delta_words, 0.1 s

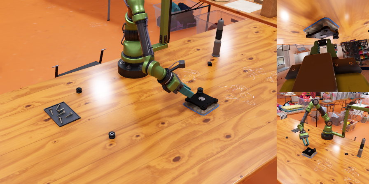R 221 739 1148, 76 63 17, -22 0 98, 25. Camera 815, 1 54 84, 100 -1 0

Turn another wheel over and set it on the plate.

R right 2 down 5 away 12 tipaway 1 tipright 6 close 25
